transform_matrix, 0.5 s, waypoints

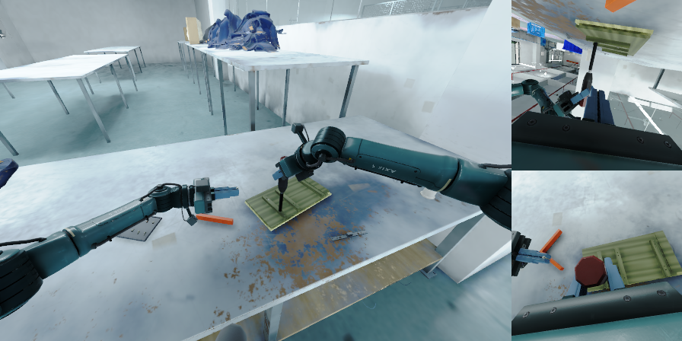R 589 -137 940, 57 31 -76, 48 -88 0, 30. L 577 10 891, 17 -98 -10, 99 17 0, 2. Base. Camera 116 -9 1290, 82 -8 -57, -10 -99 0
right matrix: 0.665 0.479 0.574 0.589 0.365 -0.878 0.310 -0.137 0.652 0.003 -0.758 0.940; gripper: 0.030
left matrix: -0.021 0.985 0.169 0.577 0.101 0.170 -0.980 0.010 -0.995 -0.003 -0.103 0.891; gripper: 0.002
base: 0.000 0.000 0.000

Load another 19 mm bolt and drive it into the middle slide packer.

right matrix: 0.795 0.481 0.370 0.626 0.439 -0.877 0.197 -0.116 0.419 0.005 -0.908 0.934; gripper: 0.000
left matrix: -0.022 0.985 0.170 0.577 0.103 0.171 -0.980 0.010 -0.994 -0.004 -0.105 0.891; gripper: 0.000
